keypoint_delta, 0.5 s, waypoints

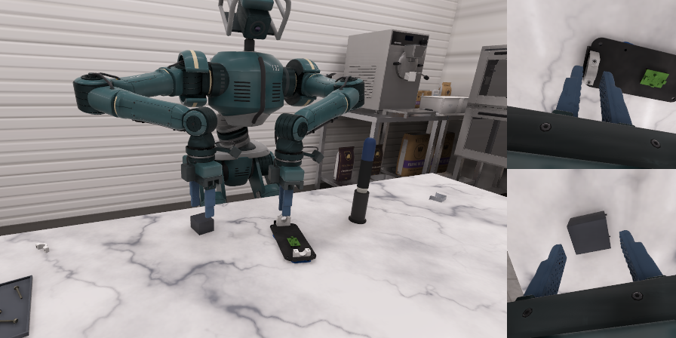R -114 309 643, 0 100 0, 61 0 -79, 62. L 92 319 669, 0 100 0, 18 0 -98, 21. Base. Camera 373, 1 31 95, 100 -4 0

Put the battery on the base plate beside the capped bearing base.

L500472500500500501500500501 B500500500
